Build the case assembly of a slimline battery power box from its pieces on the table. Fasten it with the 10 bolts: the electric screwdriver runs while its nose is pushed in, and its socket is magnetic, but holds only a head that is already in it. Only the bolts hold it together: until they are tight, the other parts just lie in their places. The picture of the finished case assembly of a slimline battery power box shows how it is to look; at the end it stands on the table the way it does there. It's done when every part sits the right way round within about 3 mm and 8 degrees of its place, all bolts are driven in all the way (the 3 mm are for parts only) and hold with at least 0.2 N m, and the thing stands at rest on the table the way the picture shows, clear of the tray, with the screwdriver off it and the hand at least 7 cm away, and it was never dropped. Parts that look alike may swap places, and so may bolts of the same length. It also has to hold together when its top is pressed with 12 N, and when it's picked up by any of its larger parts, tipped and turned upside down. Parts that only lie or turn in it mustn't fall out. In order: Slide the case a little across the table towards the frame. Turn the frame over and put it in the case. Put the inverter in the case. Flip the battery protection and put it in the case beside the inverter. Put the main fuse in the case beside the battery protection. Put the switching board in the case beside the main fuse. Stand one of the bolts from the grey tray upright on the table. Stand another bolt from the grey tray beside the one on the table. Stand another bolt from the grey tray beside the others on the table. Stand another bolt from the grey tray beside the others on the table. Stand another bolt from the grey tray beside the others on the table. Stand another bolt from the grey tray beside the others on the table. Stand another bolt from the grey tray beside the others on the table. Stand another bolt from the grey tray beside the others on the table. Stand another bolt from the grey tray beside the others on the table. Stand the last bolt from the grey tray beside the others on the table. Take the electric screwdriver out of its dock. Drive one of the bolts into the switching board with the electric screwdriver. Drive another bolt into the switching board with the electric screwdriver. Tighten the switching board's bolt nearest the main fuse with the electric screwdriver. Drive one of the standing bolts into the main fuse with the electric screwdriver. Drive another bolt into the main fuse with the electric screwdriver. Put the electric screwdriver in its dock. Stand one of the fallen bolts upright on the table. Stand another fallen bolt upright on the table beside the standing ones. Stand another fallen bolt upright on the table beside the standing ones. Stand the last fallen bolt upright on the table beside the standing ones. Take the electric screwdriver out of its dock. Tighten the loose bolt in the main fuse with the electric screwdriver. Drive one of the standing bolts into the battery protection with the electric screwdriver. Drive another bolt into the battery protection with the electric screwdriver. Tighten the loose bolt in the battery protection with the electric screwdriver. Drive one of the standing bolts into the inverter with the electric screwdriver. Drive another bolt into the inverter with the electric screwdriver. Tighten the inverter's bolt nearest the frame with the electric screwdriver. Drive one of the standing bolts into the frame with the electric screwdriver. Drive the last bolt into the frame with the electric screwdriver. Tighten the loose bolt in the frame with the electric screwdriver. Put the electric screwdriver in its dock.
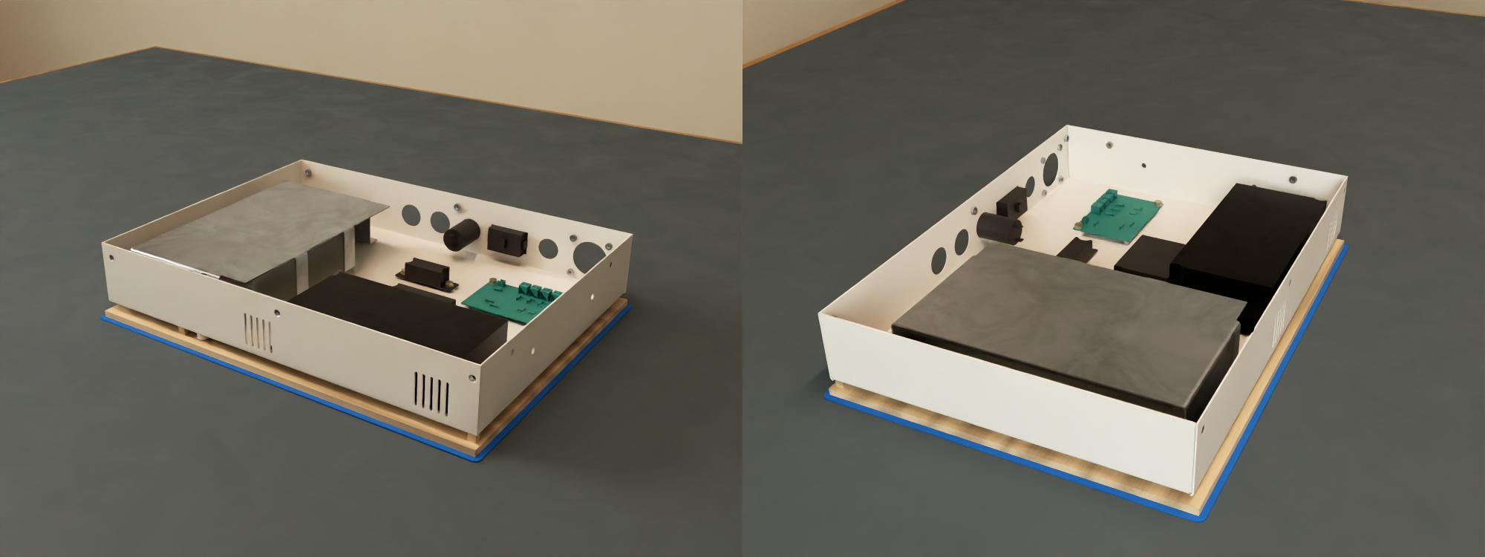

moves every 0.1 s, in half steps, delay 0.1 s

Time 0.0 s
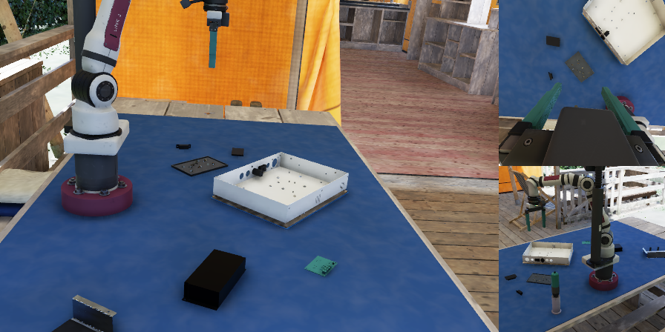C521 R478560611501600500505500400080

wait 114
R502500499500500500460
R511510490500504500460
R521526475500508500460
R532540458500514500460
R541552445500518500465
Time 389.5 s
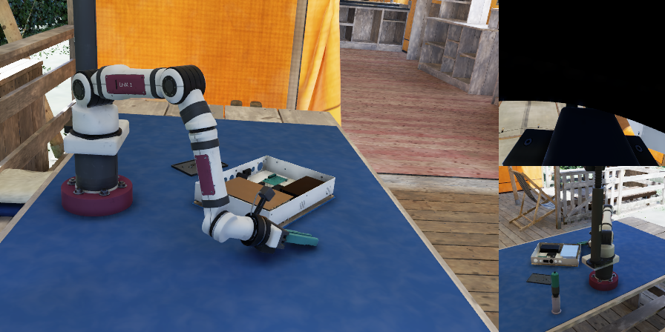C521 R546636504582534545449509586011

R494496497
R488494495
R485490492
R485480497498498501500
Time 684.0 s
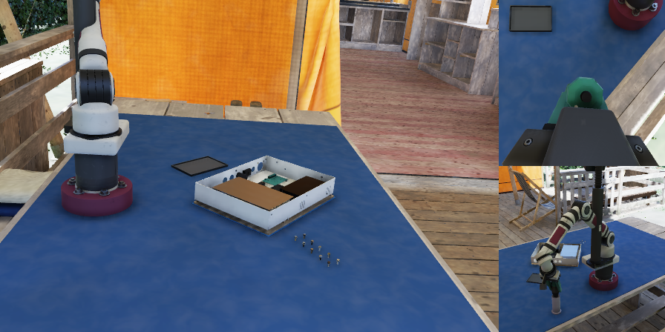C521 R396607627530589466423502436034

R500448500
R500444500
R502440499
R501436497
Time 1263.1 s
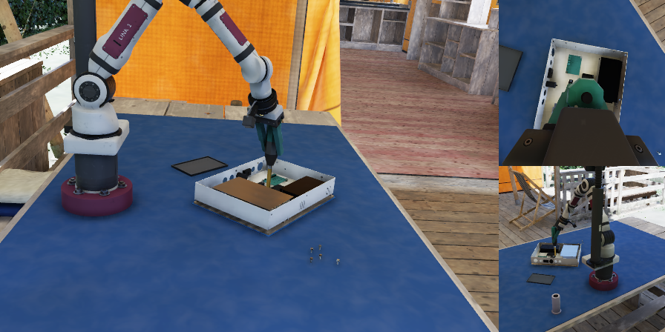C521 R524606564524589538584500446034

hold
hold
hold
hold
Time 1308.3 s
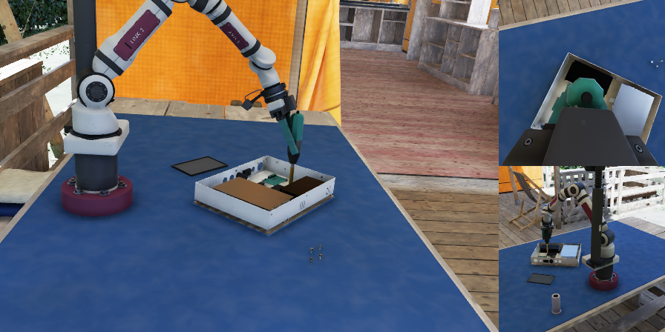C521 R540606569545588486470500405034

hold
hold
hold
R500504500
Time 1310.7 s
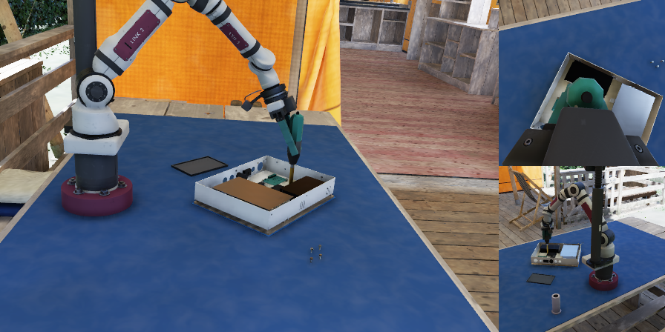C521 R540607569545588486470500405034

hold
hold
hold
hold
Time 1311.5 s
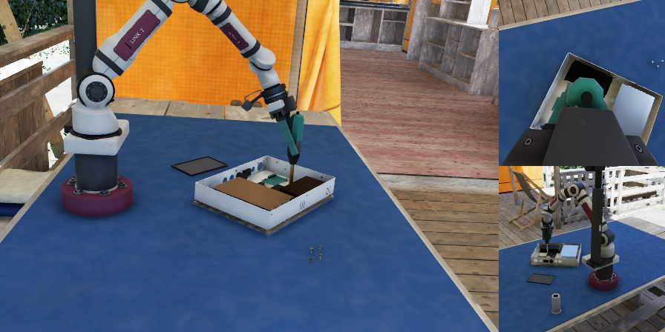C521 R540607569545588486470500405034

R499502498
R499498498
R500498500
R500498500
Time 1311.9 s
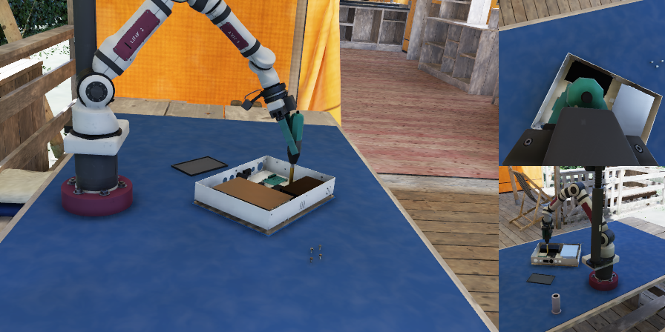C521 R540606569545588486470500405034

R500496500
R500494500
R500492500
R498488501
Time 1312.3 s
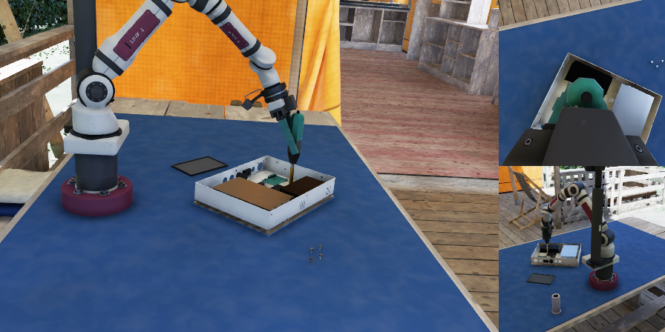C521 R540606569544589486470500405034

R500484500
R500484500
R500484500
R500484500
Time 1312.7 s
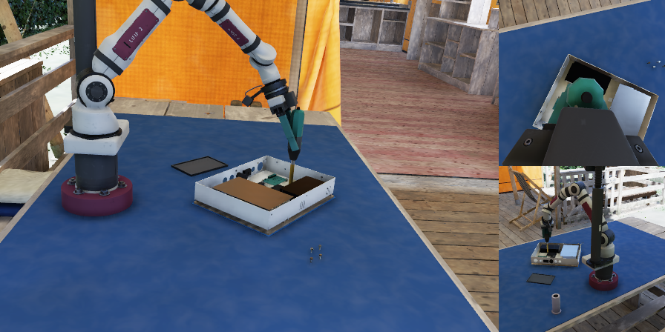C521 R540603569544588486470500405034

R500488500
R500492500
hold
hold
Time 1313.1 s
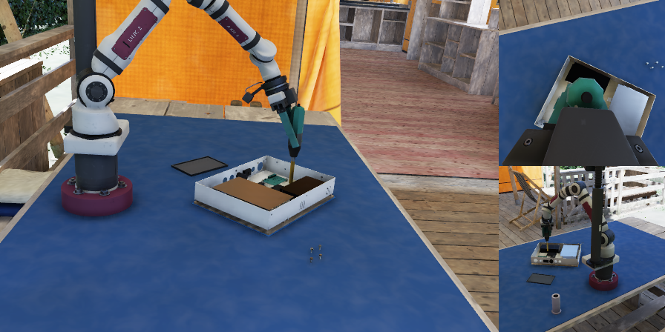C521 R540601568544588486470500405034

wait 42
R500496500
R500492500
R496488497500506500500
R489486492501518502500
R482488487502532504500
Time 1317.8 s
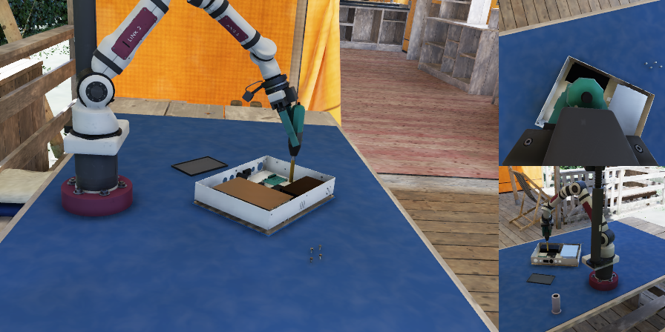C521 R540600568544588485468500405034

R476490483503544505500
R470492482502552504500
R467494484499554503500
R465496485498554501500
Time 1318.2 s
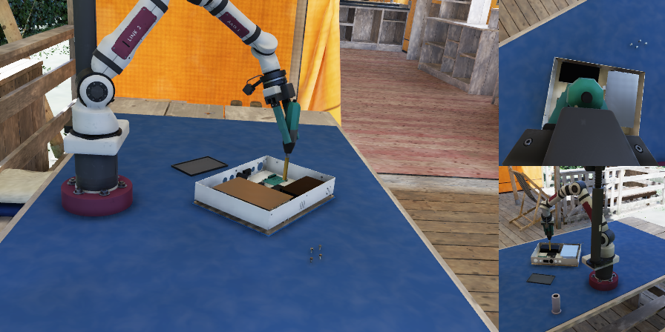C521 R534598565536590474441500419034

R462496488497554499500
R460496489496552497500
R464498492495548498500
R475504495495534498500
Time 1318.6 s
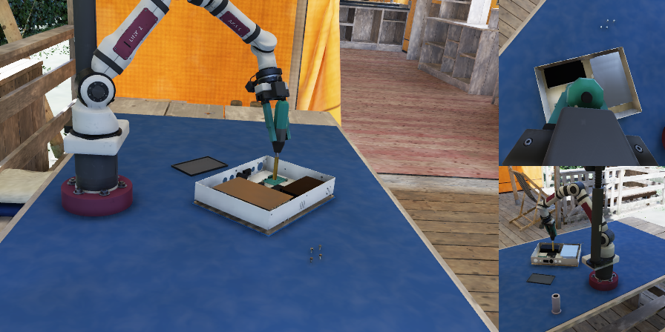C521 R526597562524589461414501449034

R487516498497516499500
R495518498
R497508499
hold
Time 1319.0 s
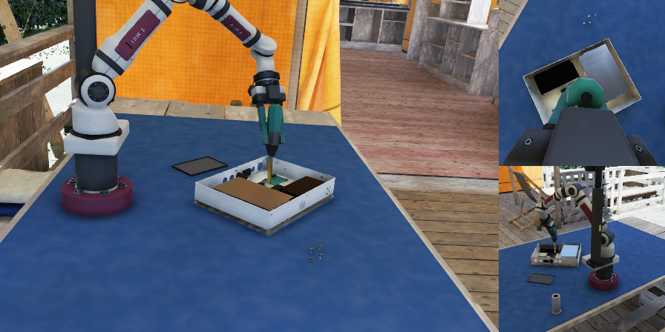C521 R523600561518588456407500463034

hold
R500498500
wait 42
R497504499
R495514498
R496516500
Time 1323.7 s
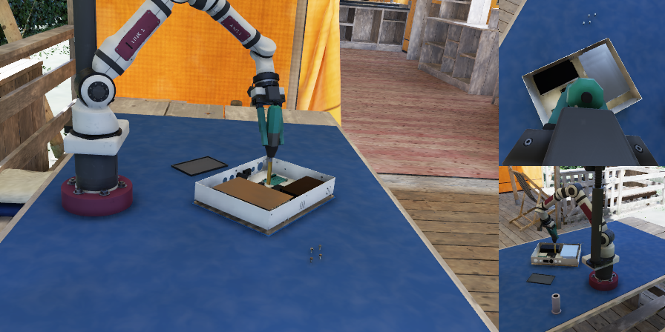C521 R522601561518588456407500463034

R499512503
R502506504
hold
hold
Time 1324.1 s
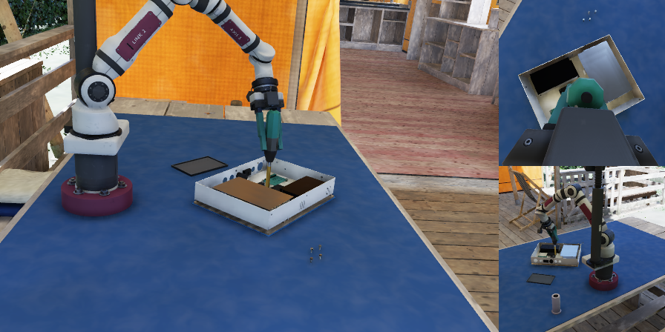C521 R522604562518588456407500463034

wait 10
R503498501
R503500501
R500504500
R500504500
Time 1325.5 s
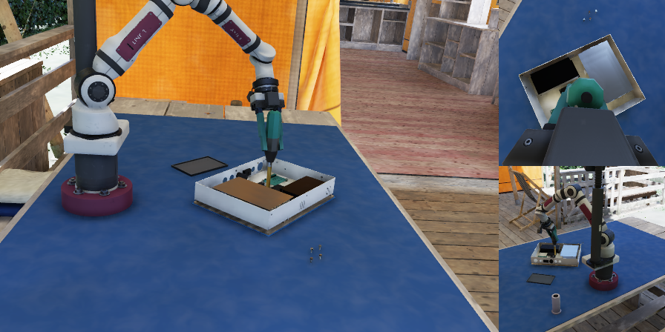C521 R522604562518588456407500463034

hold
hold
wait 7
R500500500
R500502500
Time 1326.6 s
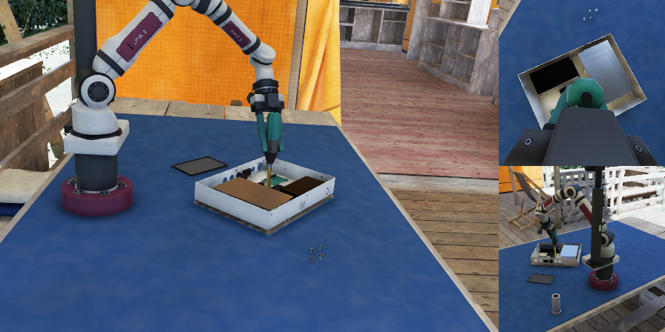C521 R523605562518588456407500463034

R500502500
R498502501
hold
hold
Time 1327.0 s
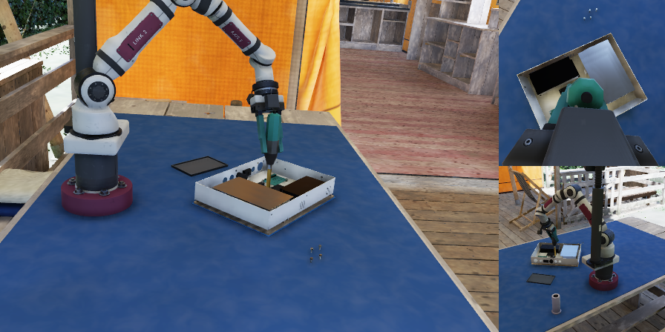C521 R522606562518588456407500463034

hold
hold
hold
hold
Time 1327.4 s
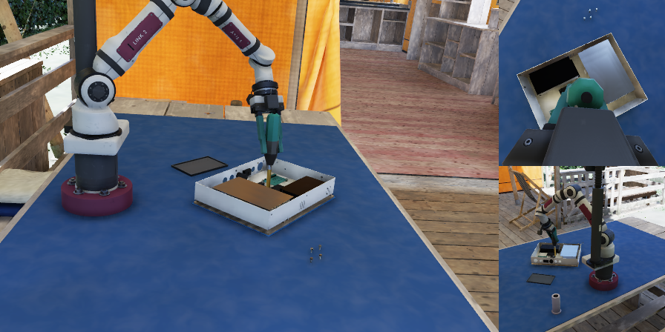C521 R522606562518588456407501463034

hold
hold
R500500500
R500504500
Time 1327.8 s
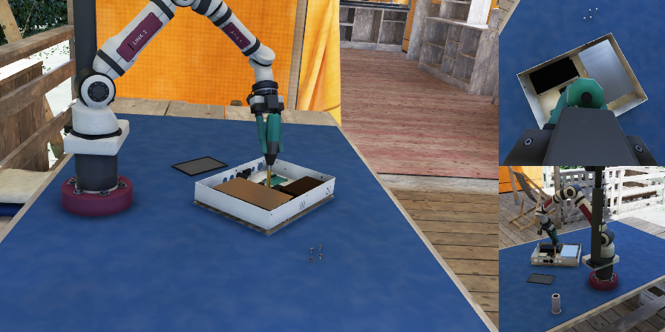C521 R522606562518588456407501463034

R498506501
R498506501
R500506500
R500506500
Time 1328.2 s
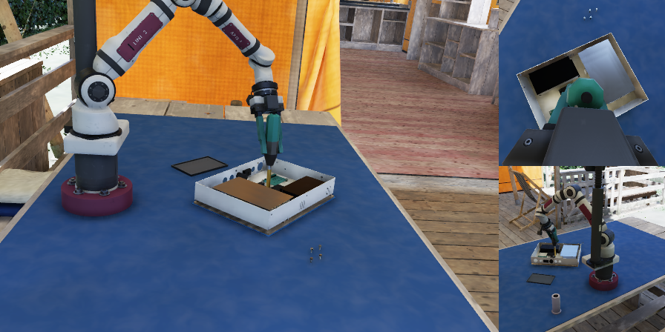C521 R522606562518588455407501463034

hold
hold
hold
hold
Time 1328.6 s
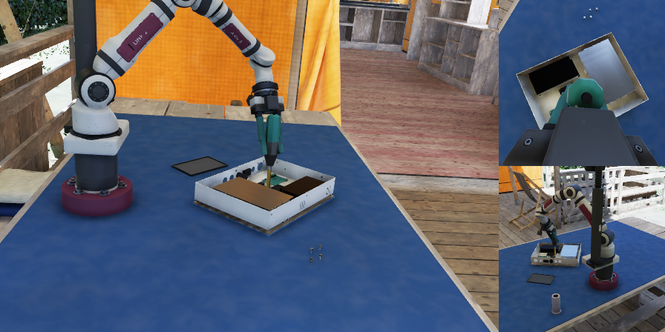C521 R522607562518588455407500463034

hold
hold
hold
hold
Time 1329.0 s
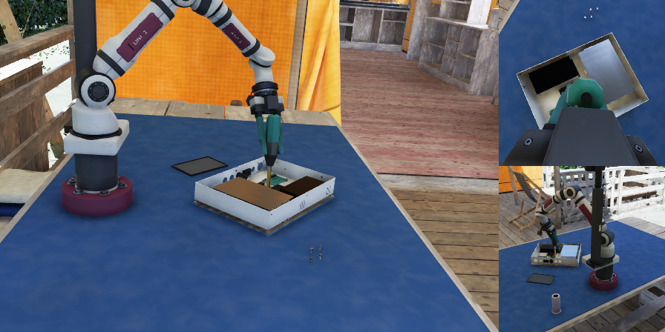C521 R522607562518588455407500463034

hold
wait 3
R499502498
R499500498
R500498500
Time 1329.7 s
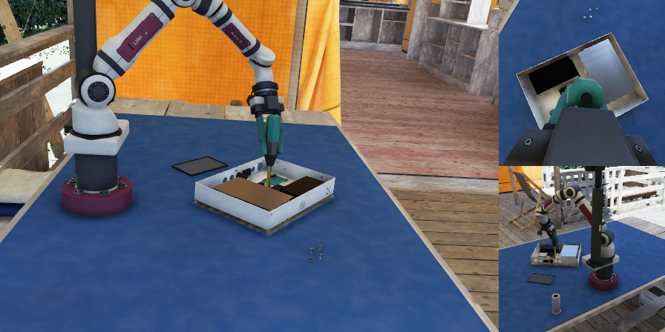C521 R522606562518588456407501463034

R500498500
R500498500
R500496500
R500492500
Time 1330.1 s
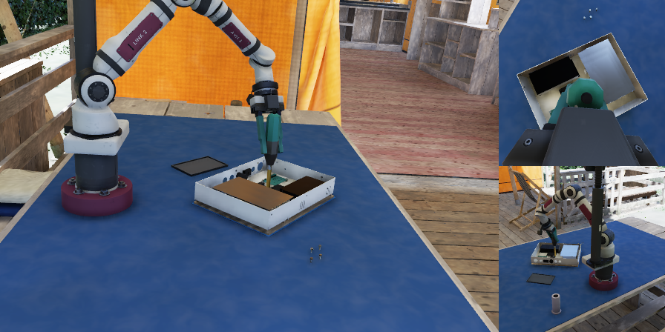C521 R522606562518588456407500463034

R500490500
R498486501
R498486501
R500484500
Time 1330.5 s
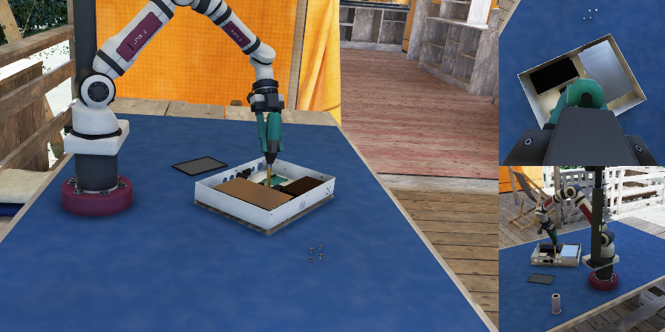C521 R522605562518588456407500463034

R500484500
R500486500
R500490500
hold
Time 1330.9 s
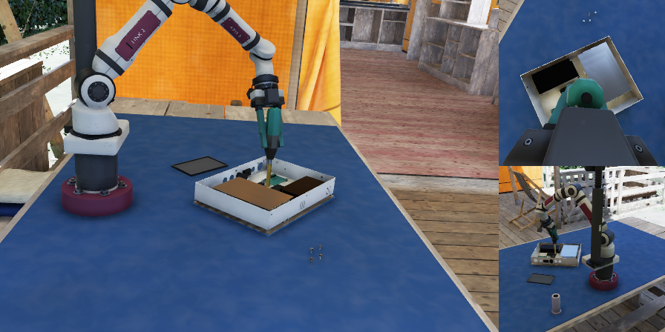C521 R522602562518588456407500463034

R500496500
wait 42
R501496502
R501492502
R502484499
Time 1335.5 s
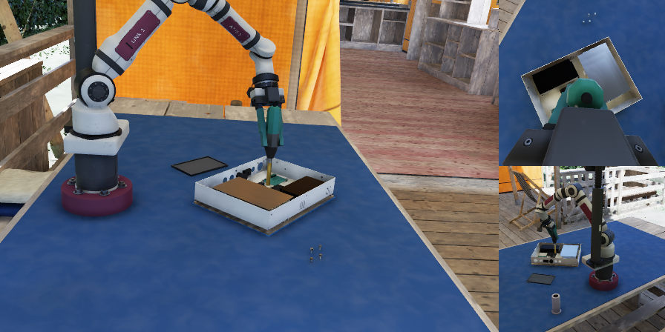C521 R522601562518588456407500463034

R507464492500498500500
R517450477503494501500
R538446456504488503500
R553452438504484503500
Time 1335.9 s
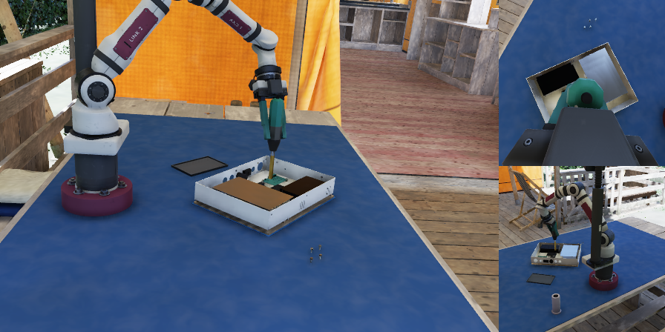C521 R525593558519589458408500460034

R558464425504480503500
R559476418503478501500
R554486413502478499500
R549494409502476499500
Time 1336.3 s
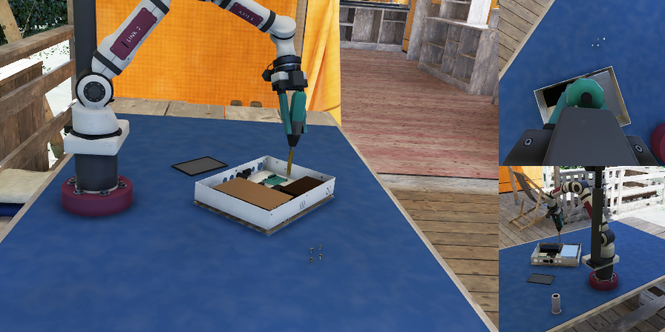C521 R536587543521591463414499449034

R542502404499476498500
R537508402498478496500
R531516403497478495500
R524524404495480496500
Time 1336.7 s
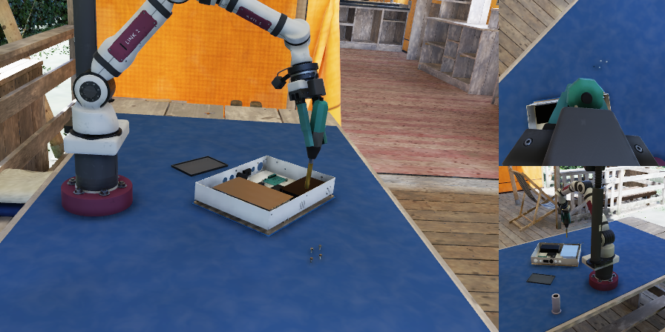C521 R546587522527591469424500434034

R520532408495480496500
R516540417495482494500
R510550436494486497500
R505550457495492498500
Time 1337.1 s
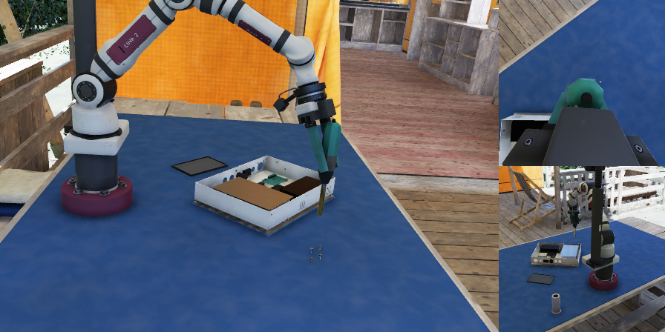C521 R550595502534589471435500424034

R502540478
R500528496499498498500
hold
R499502503
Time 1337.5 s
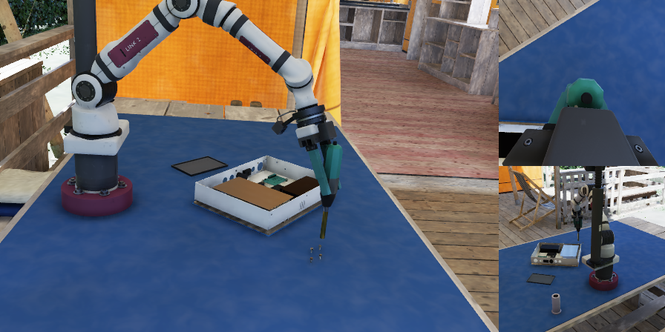C521 R551604496536588471439499421034

hold
hold
hold
hold
hold
R500498500
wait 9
R500500500
R498510501
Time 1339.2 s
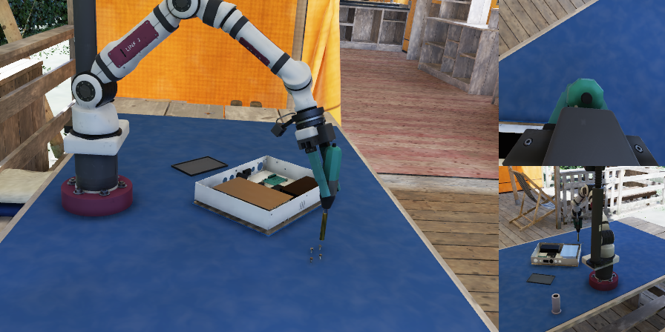C521 R551604497537588471439499421034

R498520501
R498514501
R498504501
hold
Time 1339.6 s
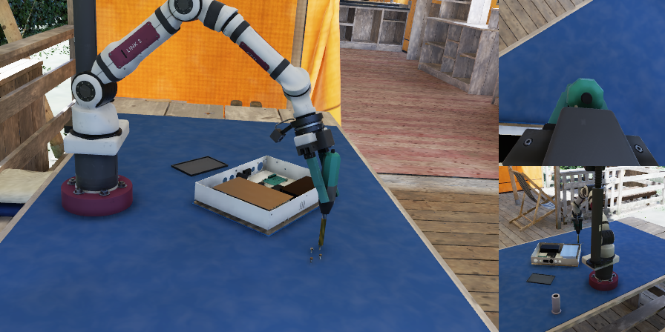C521 R551608497537588471439499421034

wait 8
R500500500
hold
R500500500
hold
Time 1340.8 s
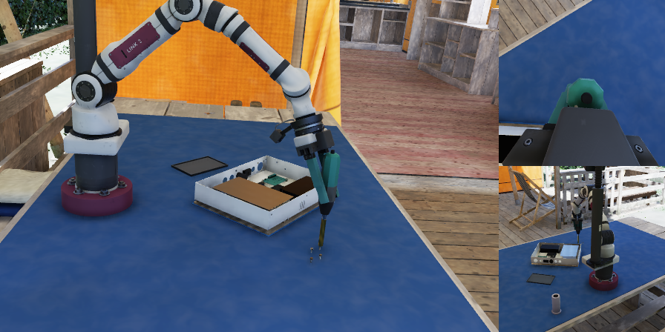C521 R551608497537588471439499421034

hold
hold
hold
hold
hold
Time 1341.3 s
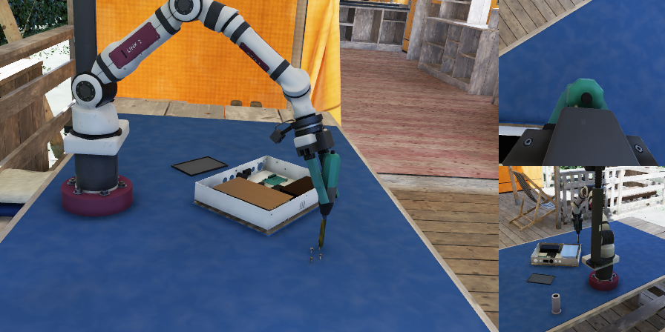C521 R551608497537588471439499421034

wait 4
R500500500
hold
hold
hold
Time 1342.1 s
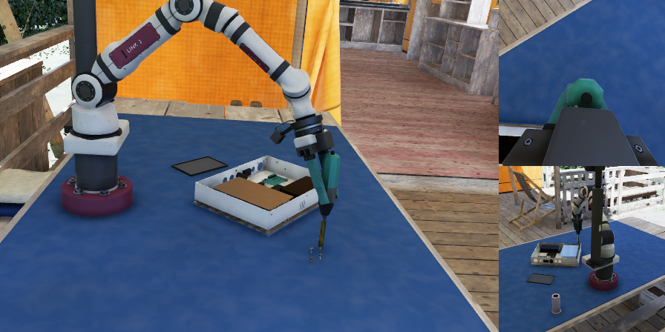C521 R551608497537588471439499421034

hold
hold
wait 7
R500500500
hold
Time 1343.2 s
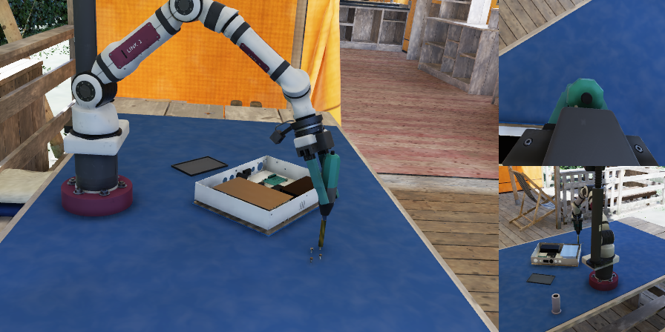C521 R551609497537588471439499421034

hold
hold
hold
hold
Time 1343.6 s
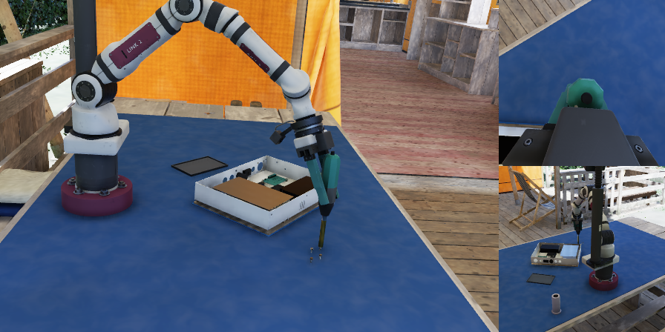C521 R551609497537588471439499421034

hold
hold
hold
hold
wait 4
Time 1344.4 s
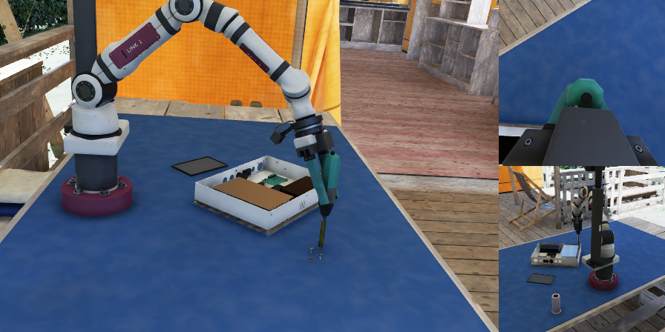C521 R551609497537588471439499421034

hold
hold
hold
hold
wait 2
